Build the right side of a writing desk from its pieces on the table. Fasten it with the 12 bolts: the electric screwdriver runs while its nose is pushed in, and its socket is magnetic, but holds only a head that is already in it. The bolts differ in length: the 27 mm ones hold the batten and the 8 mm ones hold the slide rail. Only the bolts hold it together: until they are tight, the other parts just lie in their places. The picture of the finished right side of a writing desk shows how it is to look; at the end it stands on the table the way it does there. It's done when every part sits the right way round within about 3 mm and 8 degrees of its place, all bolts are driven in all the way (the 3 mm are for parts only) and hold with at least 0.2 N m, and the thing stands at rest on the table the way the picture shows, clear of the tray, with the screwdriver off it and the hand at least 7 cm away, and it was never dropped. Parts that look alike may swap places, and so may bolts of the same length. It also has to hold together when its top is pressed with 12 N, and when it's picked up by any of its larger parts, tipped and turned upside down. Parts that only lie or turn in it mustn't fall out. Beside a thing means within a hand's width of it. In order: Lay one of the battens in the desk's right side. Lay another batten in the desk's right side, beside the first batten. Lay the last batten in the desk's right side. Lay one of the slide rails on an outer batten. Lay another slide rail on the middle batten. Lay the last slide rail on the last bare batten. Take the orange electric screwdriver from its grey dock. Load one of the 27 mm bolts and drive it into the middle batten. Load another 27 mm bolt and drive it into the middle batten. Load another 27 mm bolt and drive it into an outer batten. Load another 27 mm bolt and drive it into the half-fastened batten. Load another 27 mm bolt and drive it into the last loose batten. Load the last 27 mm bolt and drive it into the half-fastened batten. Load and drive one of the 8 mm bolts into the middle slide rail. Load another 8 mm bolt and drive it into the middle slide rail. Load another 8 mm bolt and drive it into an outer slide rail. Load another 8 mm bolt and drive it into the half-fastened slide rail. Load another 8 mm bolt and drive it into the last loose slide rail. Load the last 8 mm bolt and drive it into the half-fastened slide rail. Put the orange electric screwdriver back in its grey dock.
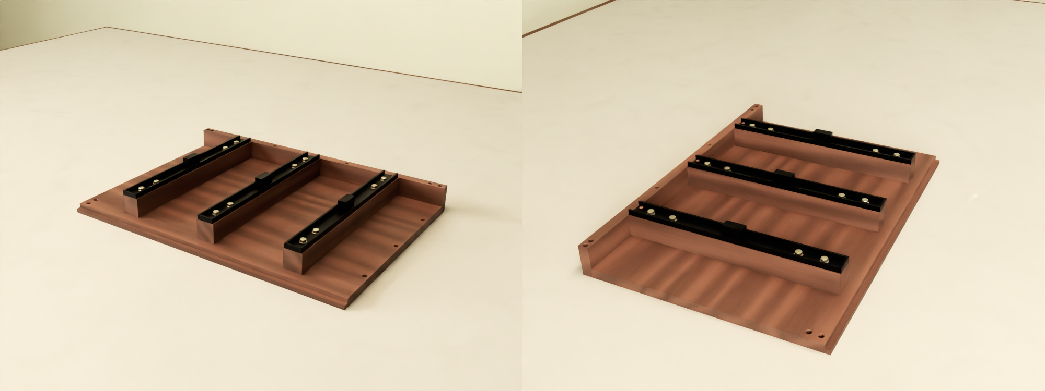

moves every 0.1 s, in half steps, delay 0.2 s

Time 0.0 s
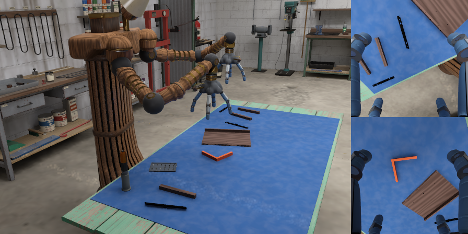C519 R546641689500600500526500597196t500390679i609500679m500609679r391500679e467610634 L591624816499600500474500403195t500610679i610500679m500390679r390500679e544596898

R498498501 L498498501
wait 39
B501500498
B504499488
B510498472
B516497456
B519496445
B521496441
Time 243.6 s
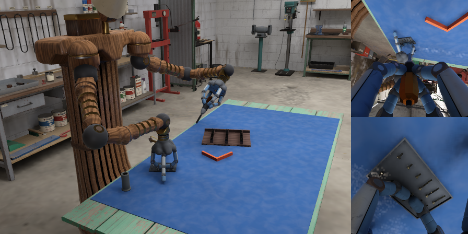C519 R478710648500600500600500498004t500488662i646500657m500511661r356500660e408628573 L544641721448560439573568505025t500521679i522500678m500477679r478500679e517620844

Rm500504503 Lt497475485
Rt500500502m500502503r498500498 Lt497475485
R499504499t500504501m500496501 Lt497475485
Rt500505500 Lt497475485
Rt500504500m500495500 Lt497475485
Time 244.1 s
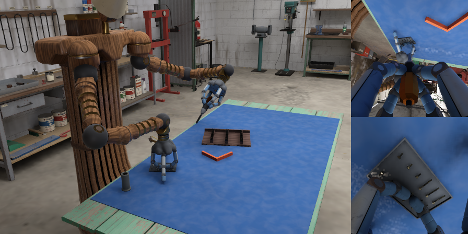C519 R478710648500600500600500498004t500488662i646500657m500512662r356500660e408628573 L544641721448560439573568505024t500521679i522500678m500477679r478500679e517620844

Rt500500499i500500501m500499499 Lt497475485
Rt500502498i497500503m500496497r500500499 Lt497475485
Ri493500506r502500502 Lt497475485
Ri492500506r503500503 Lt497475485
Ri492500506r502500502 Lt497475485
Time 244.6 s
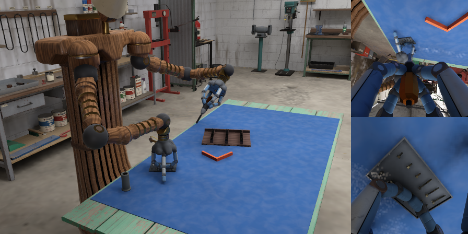C519 R479711648500600500600500498000t500492662i646500658m500508662r358500661e408628573 L544641721448560439573568505024t500521679i522500678m500477679r478500679e517620844

Ri492500506 Lt497475485
Rr502500501 Lt497475485
Ri493500505r501500501 Lt497475485
Lt497475485
Lt497475485
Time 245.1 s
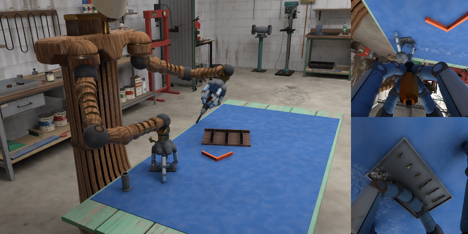C519 R479711648500600500600500498000t500493661i636500666m500508661r363500665e408628573 L544641721448560439573568505024t500521679i522500678m500477679r478500679e517620844

R496500498 Lt497475485
R496494498 Lt497475485
R496486498 Lt497475485
R499478499e507484496 Lt497475485
R499466499 L497496500t497475485
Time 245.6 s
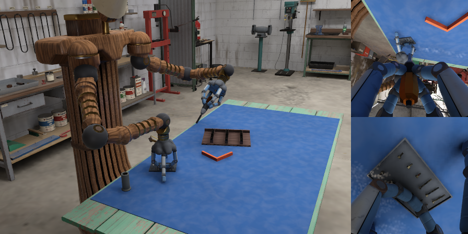C519 R478710648500600500600500498000t500493662i632500668m500507662r363500666e407628572 L544641721448560439573568505024t500521679i522500678m500477679r478500679e517620844

R497454497 L497496500499500499500t497475485
R496454496 Lt497475485
R497466494 Lt497475485i472501482
R497480497 Lt497475485
Lt497475485
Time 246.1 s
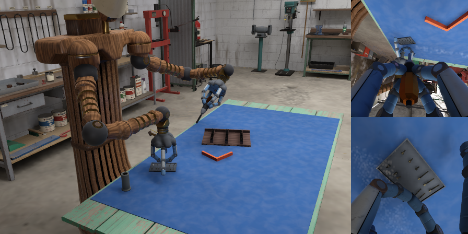C519 R478699647500600500600500498000t500493662i630500670m500507662r364500666e408623571 L544641721449560439574568504024t500521679i522500678m500477679r478500679e516620844

Rt500502499 Lt497475484m498535477
Lt497475484
Lt497475485
Lt497475485
Lt497475485
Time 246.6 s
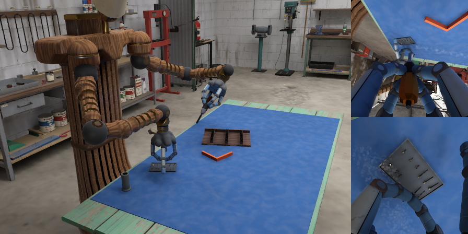C519 R478698647500600500600500498000t500493662i630500670m500507662r364500666e408622570 L544641721449560439574568504024t500520679i522500678m500476679r478499679e516620844

Lt497475485
Lt497475485
Lt497475485
Lt497475485
Lt497475485
Lt497475485
Lt497475485
Lt497475485i472500482r537500474
Lt497475485
Lt497475485r536500475
Lt497475485
Lt497475485
Lt497475485
Lt497475485
R499496499 Lt497475485
R500486500 Lt497475485
R503472503503502500500 L496498498t497475485
R513456502510506496500e493488493 L492500488t497475485
R523446501520510492500 L485500475t497475485
R530454503533516491500 L476498454t497475485e521498478
R534470504543520488500 L466496434t497475485
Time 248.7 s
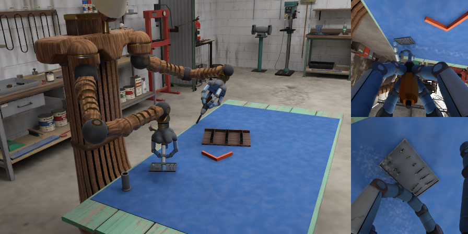C519 R479694648500600502600500497000t500493662i630500670m500507662r364500666e408620569 L544641721449560439574568504024t500520679i522500678m500476679r478499679e517620844

R537482504546522488500 L458496422t497475485e531502460
R535488506547522489500 L457498418t497475485
R532492506548520491500 L458500422t497475485e532504452
R530494505546518493500 L458504428t497475485
R522496504534514496500 L456512437t497475485e520510460
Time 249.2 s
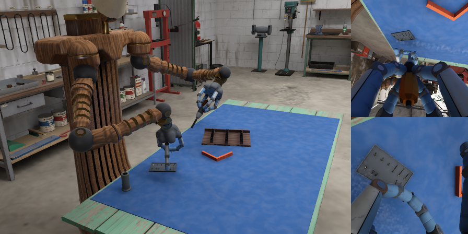C519 R489684650512593534598495479000t500493662i629500670m500507662r364500666e391632571 L536642705448560439574568504024t500520679i522500678m500476679r478499679e523621835

R513498505521510497500 L454522447t497475485
R504498504511504498500 L454526458t497475485i473500483
R500498503 L459526467t497475485e502518479
L468522477t497475485r537500474
L478516488t497475485
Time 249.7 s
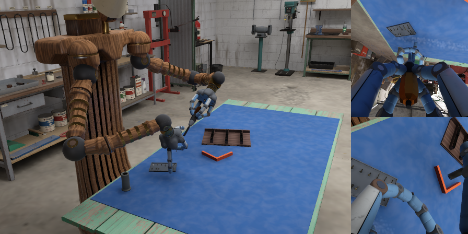C519 R496682652522577560594500465000t500493662i629500670m500507662r364500666e382644578 L523647685448560439574568504024t500520679i522500678m500476679r478499679e528625825

L489508494t497475485
Lt497475486r536501475
Lt497475486
Lt497475485r537500474
Lt497475485
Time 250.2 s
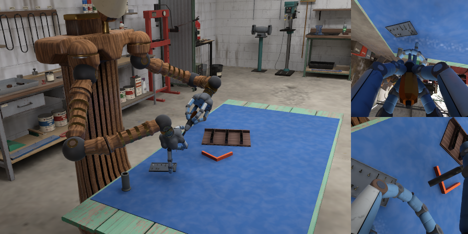C519 R496682652522577560594500465000t500493662i629500670m500507662r364500666e382644578 L519651681449560439574568504024t500521679i522500678m500476679r478499679e528627824

Lt497475485
Lt497475485
Lt497475485
Lt497475485
Lt497475485
Lt497475485
Lt497475485
Lt497475485
Lt497475484
Lt497475484
Lt497475485
Lt497475485r536501475
Lt497475485
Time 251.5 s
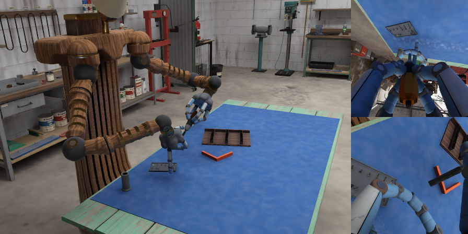C519 R496682652522577560594500465000t500493662i629500670m500507662r364500666e382644578 L519651681449560439574568504024t500520679i522500678m500476679r478499679e528627824

Lt497475485r537501474
Lt497475485
Lt496475485
Lt496475485r536501475
Lt496475485
Lt496475485
R499498501 Lt496475485r537501474
R501490507 Lt496475485
R504482513 Lt496475485
R506478519 Lt496475485r536501475
R506478521 Lt496475485
R508482517e520492495 Lt496475485
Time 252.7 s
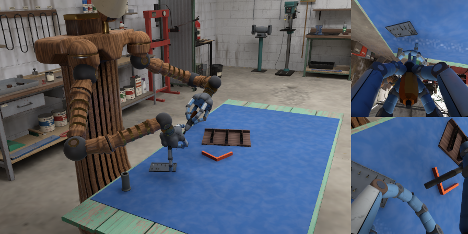C519 R497680654522577560594500465000t500493662i629500670m500507662r364500666e383643578 L519651681449560439574568504024t500520679i522500678m500476679r478500679e528627824

R505488512 Lt496475485r537501474
R503492506 Lt496475485
Lt496475485
Lt496475485r536501475
Lt496475485
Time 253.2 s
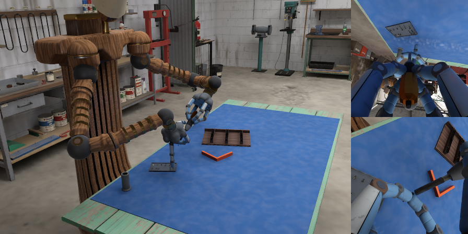C519 R499676657522577560594500465000t500493662i629500670m500507662r364500666e388641577 L519651681449560439574568504024t500520679i522500678m500476679r478500679e528627824

Lt496475485
Lt496475485r537501474
Lt496475485
R499496501 Lt496475485
R500494503 Lt496475485r536501475
R501492504 Lt496475485
R501494504 Lt496475485
R501496504 L499496501497504497500t496475485r537501474
R500496503 L499496501495506494500t496475485
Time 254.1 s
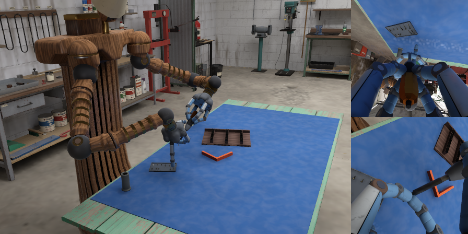C519 R499676658522577560594500465000t500493662i629500670m500507662r364500666e389641577 L519651681449560439574568504024t500520679i522500678m500476679r478500679e528627824

R499496501 L499498499488516484500t496475485
R496496501 L497498497477528472500t496475485r536501475
L497496497470534465500t496475485e499516487
Rm501497498 L499496499468538462500t496475485
L500496500469538461500t496475485r537500474
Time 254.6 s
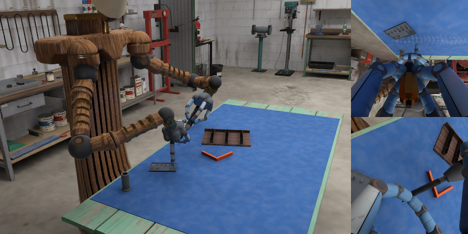C519 R500675658522577560594500465000t500493662i629500670m500507662r364500666e389641577 L519651681448560439581557488024t500520679i522500678m500476679r478500679e527629822

R499498501 L499498501470536462500t496475485e495514488
L496498501486514485500t496475485
L497498500512484516500t496475485r536501475
L499498501528466534500t496475485e511482503
L499498501532462538500t496475485
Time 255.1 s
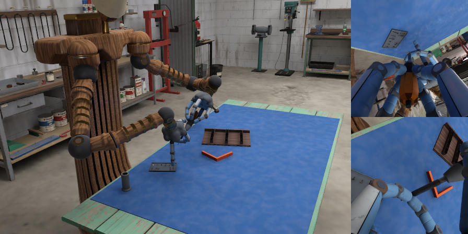C519 R500675658522577560594500465000t500493662i629500670m499507662r364500666e389641577 L519651681449561439585524453024t500520679i522500678m500476679r478499678e526633821

R499498501 L497498500515482519500t496475485r537501474
L499496499491510490500t496475485m497535478
R500498503m502497498 L499496499476530471500t496475485r536501475e499512490
L497498500468538462500t496475485
L496498501466540460500t496475485e493518490
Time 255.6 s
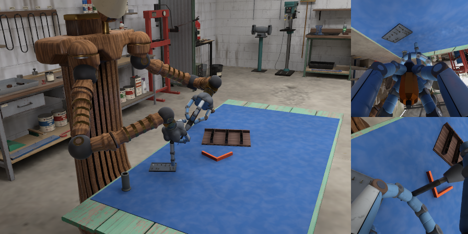C519 R500675658522577560594500465000t500493662i629500670m499507662r364500666e389641577 L519651681449561439585545472024t500520679i522500678m500476679r478499678e527631821

R499496501 L496498501466538460500t496475485
Rm503497498 L497498500468538459500t496475485
R500496503 L496498498469538461500t496475485e499514487
L496498498478526474500t496475485
Rt500502498 L496500498492510491500t496476485
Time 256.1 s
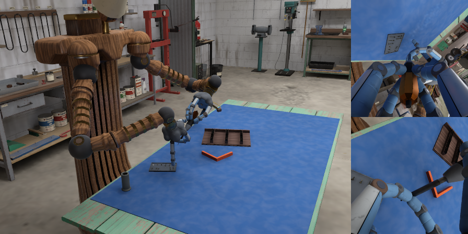C519 R500675658522577560594500465000t500493662i629500670m499507662r364500666e390641577 L519651681449561439576498435024t500520679i522500678m500476679r478499678e525636819

L496500498499502499500t496476485
Rm504497498 Lt496476485
Lt496476485
Lt496476485
Rt499503498 Lt496476485
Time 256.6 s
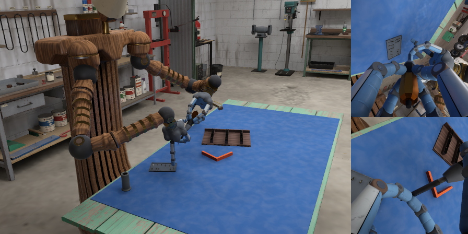C519 R500675658522577560594500465000t500493662i629500670m499507662r364500666e390641577 L519651681449562440566483427024t500520679i522500678m500476679r478499678e525637819

R499498501i499500501r501500500 Lt496476485
Ri496500502r502500501 Lt496476485
R499498501t500502499m504498498 Lt496476485
R497500500i498500501m503498499 Lt496476485
R494502497t500501499i502500499m503499499r494500496 Lt496476485
R490508493i504500497r492500494 Lt496476485
R486514488i505500497r492500494 Lt496476485
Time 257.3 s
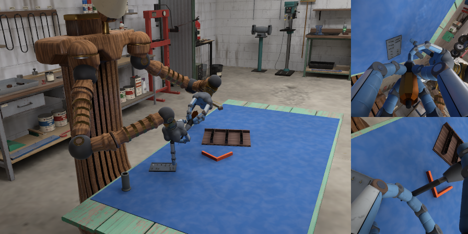C519 R500675658522577560594500465000t500493662i626500672m499507662r371500671e389641577 L519651681449562440566483427024t500520679i522500678m500476679r478499678e525637818

R484524480t500501500i506500497m500499499r494500495 Lt496476485
R484526474i505500497r494500495 Lt496476485
R485522478i503500498m499498499r494500495e477502502 Lt496476485
R489516485i504500497m498499499r494500495 Lt496476485
R495508494i503500498 Lt496476485
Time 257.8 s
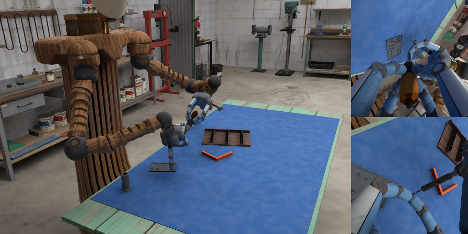C519 R497679654522576560594500465000t500493663i633500668m502508663r366500668e384643578 L519651681449562440566483427024t500520679i522500678m500476679r478499679e525637818

Rm499499499r494500495 Lt496476485
Ri501500499 Lt496476485
Ri502500498r494500495 Lt496476485
Ri501500499 Lt496476485
Lt496476485
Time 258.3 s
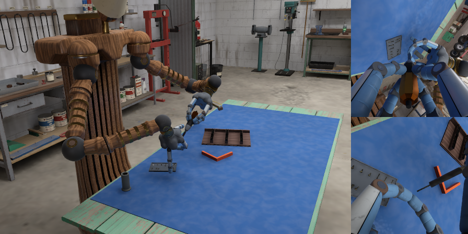C519 R496682652522577560594500465000t500493663i637500665m500508662r364500666e382643578 L519651681449562440566483427024t500520679i522500678m500476679r478499679e524637818

Lt496476485
Lt496476485m497536477
Lt496476485
Lt496476485
Lt496476485
Lt496476485
Lt496476485
Lt496476485
Lt496476485
Lt496476485
Lt496476485
Lt496476485
Lt496476485
Lt496476485
R496498498t500500499r495500496 L501494504t496476485
R486494488499500499500t500496500i503500498m500503500 L511488509t496476485
R477492481496494493500i506500495r492500493 L525480518503496503500t496476485r536500475
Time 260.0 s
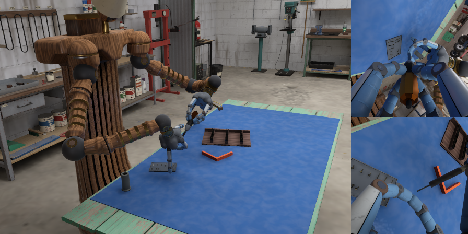C519 R496682652522577560594500465000t500493663i638500664m500508662r363500665e382643578 L519651681449562440566483427024t500520679i522500678m500476679r478500679e524637818

R471492480487474482500t500495501i507500494m500505501r495500496 L540472534515486508500t496476485e518460516
R472494488477454472500r495500496 L551470546529476514500t496476485
R482500501470442465500e515466478 L553478546540462520500t496476485e529424522
R491506511469436463500i504500496 L551486546550450525500t496476485
R495506515469432466500r498500498 L549492547553446525500t496476485
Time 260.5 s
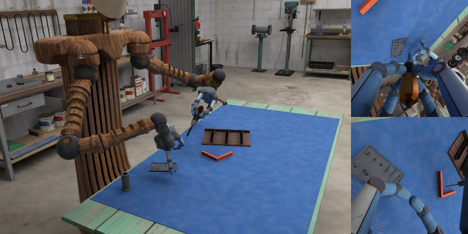C519 R490681647521580557598485484005t500488663i643500660m500512663r356500660e377640575 L528646688452566442574496433024t500520679i522500678m500476679r478499679e527629822

R495504513470432468500 L546494547550444522500t496476485e522416518
R495504513470432470500i504500496 L546496544547440519500t496476485
R495504515471430472500i503500497r497500497e549458482 L545496543546438517500t496476485e517420509
R495506515473428473500 L545492543545436516500t496476485
R497508514474428475500 L544490544543436512500t496476485e513418505
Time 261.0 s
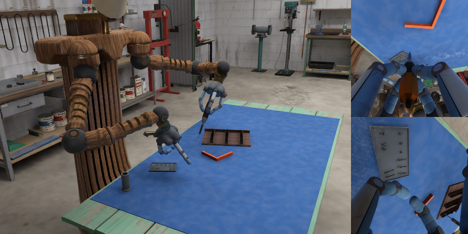C519 R489683651516589542570460559006t500487663i643500660m500513663r356500660e386631570 L544645702464582456592538495024t500520679i522500678m500476679r478499678e533606829

R497506514474428478500 L544494544541434509500t496476485
R494506514474426481500i503500497 L546494542539432507500t496476485e509426498
R492506515477424483500 L545494540535430506500t496476485
R495504515478424485500 L542494540534428501500t496476485e506430492
R495504515478424488500i503500497 L542496543533428500500t496476485
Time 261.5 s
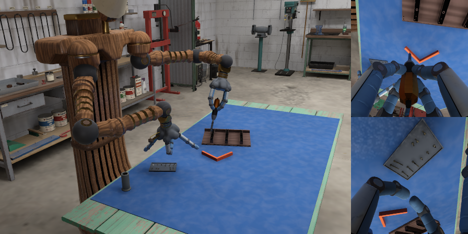C519 R488686655510595528503471596006t500487663i642500661m500513663r356500660e399619567 L557645714478594473568535565024t500520679i522500678m499476679r478500678e535585831

R494504514478424488500e569448504 L544494541530426497500t496476485e503436486
R494508514479422492500i503500497 L542496540527426494500t496476485
R494506514480422494500i503500497 L540498537524428491500t496476485e504450483
R495504513482422498500i506500494 L534514534519434491500t496476485
R494510511483424499500 L524530526514448492500t496476485r535500476e506484483
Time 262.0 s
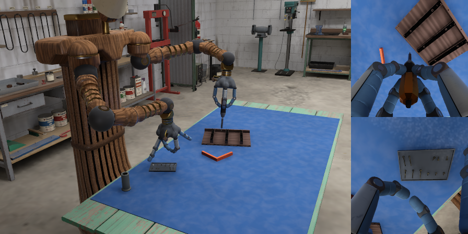C519 R487688658504599513433493574006t500487663i639500663m500513663r356500660e417605568 L571645727493599490506510599024t500520679i522500678m499476679r478500678e536567830

R495528510484430501500 L511534515509472495500t496476485
R495540507489444502500 L501524501503490497500t496476485r536500475
R496540504494472503500 L496510498t496476485
R496532501497492500500 Lt496476485i473501483
R494516500 Lt496476485
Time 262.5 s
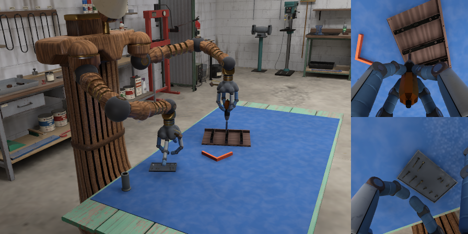C519 R486695661499600500402499520006t500487663i640500663m500513663r356500660e434597573 L576653732499600498474501597024t500520679i522499678m499476679r478500678e536564828

Lt496476485
R499498499 Lt496476485m498536477
Lt496476485
Lt496476485
Lt496476485
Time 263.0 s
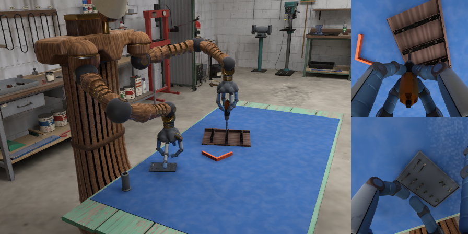C519 R485698661499600500402500519006t500487663i640500663m500513663r356500660e435599575 L576653732499600498474501597024t500520679i522500678m499476679r478500678e536564828

Lt496476485
Lt496476485
Lt496476485
Lt496476485
Lt496476485
Lt496476485
Lt496476485
Lt496476485
Lt496476485
Lt496476485
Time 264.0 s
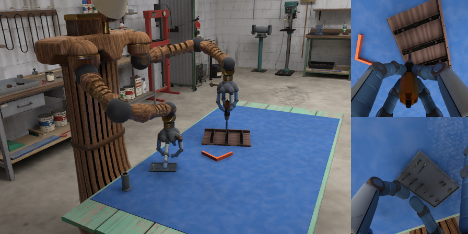C519 R486698661499600500402500519006t500487663i640500663m500513663r356500660e435599575 L576653732499600498474501597024t500520679i522500678m499476679r478500678e536564828

Lt496476485
Lt496476485
L497498500t496476485
L500504500t496476485
L501512501t496476485
L501520501t496476485
L500524503t496476485
L499520501t496476485
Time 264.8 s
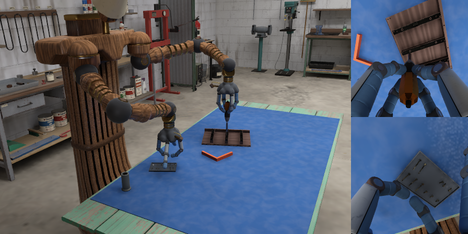C519 R486698661499600500402500519006t500487663i640500663m500513663r356500660e435599575 L577656732499600498474501597024t500520679i522500678m499476679r478500678e537565828

L497510500t496476485
L497500500t496476485
L497496500t496476485
Lt496476485
Lt496476485
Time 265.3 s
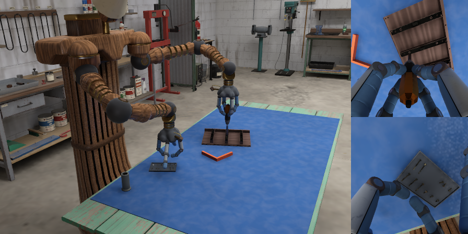C519 R486698661499600500402500519006t500487663i640500663m500513663r356500660e435599575 L577660732499600498474501597024t500520679i522500678m499476679r478500678e537569828

Lt496476485
Lt496476485
Lt496476485
L496496498t496476485
L497498497t496476485e505496490
L497500497t496476485i473502483
L496502498t496476486
L496504498t496476486r535500476
L497506500t496476486
